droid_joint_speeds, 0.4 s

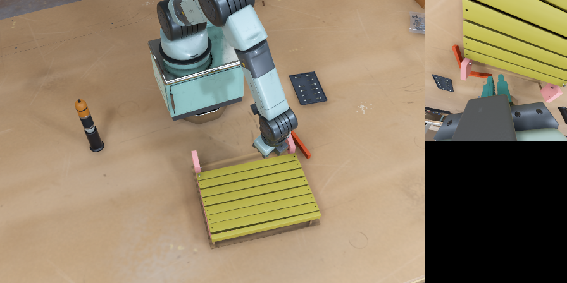R joints -6 45 10 111 2 43 -9, 363 94 128, -34 7 -94, 33 -93 -18, 11. Camera 1105 -281 1219, -60 17 -78, 33 94 -5

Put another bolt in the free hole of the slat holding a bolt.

[-0.35, -0.07, 0.21, 0.20, -0.03, -0.38, 0.03, 0.88]
